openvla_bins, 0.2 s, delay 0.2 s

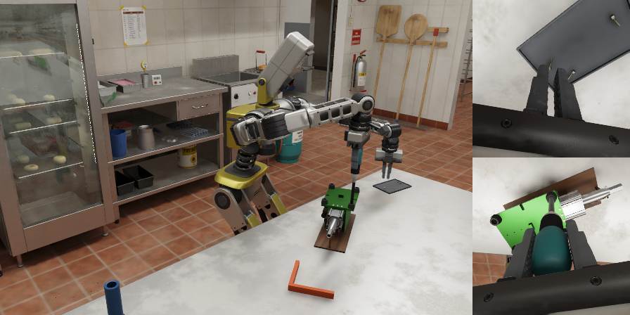R 408 20 1403, 1 94 35, -51 30 -80, 35. L 671 81 1852, 0 94 35, 95 11 -30, 9. Base. Camera 798, -1 -94 -35

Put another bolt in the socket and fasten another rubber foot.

128 128 128 128 128 128 58 128 128 128 128 128 128 22 128 128 128
